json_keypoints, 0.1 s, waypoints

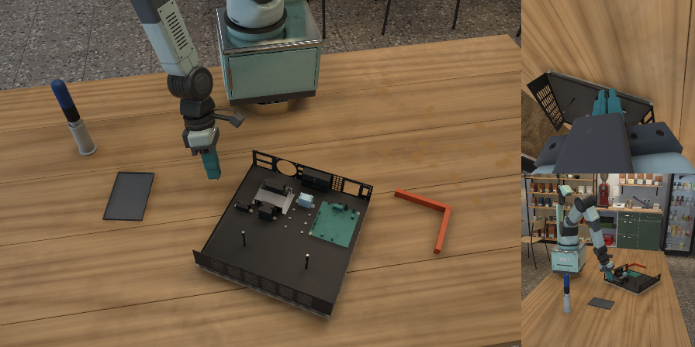R 349 -186 82, 34 10 -93, -93 20 -32, 6. Camera 1050 -164 892, -64 8 -76, 15 99 -2
{"arm": {"points": [308.2, -197.8, 194.0, 361.4, -188.4, 86.0, 336.9, -183.0, 77.7]}}

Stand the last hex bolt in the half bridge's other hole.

{"arm": {"points": [330.8, -148.3, 193.2, 373.9, -106.7, 88.4, 351.0, -92.7, 88.0]}}
